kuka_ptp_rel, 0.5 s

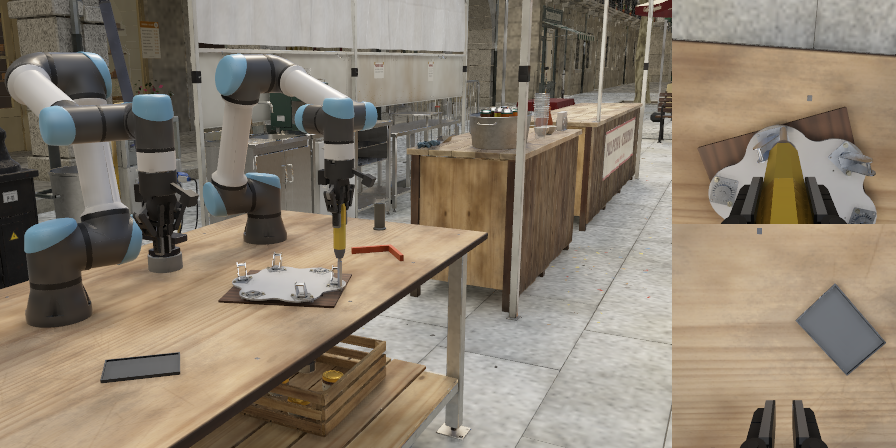R joints -23 -19 122 104 90 -23, 429 -430 232, 0 0 -100, 0 -100 0, 12. L joints 24 21 86 107 90 28, 579 43 205, 0 -1 -100, 7 -100 1, 29. Camera 1423 -1412 576, -49 84 -23, 86 50 -2

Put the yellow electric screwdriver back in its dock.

L: PTP_REL {A1 -0.04, A2 -1.07, A3 -1.59, A4 -2.64, A5 0.01, A6 -0.04}
L: GRIP(15.3)
